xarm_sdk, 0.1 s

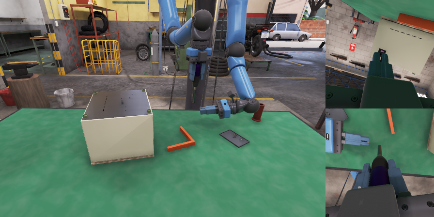R 468 160 275, -1 0 -100, 70 -71 -1, 31. L 445 203 102, 36 -91 -20, 91 39 -12, 3. Base. Camera 1181 369 492, -78 -42 -46, -47 88 1
right.set_servo_cartesian([468.3, 159.8, 275.1, -179.7, 0.2, 44.4])
right.set_gripper_position(284)
left.set_servo_cartesian([444.9, 202.6, 102.3, -149.3, 76.5, 143.0])
left.set_gripper_position(23)
base.move(0.0, 0.0, 0.0)

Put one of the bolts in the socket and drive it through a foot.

right.set_servo_cartesian([468.1, 159.5, 276.1, -179.7, 0.2, 44.4])
right.set_gripper_position(193)
left.set_servo_cartesian([450.0, 178.2, 110.1, -153.7, 87.0, 144.2])
left.set_gripper_position(48)
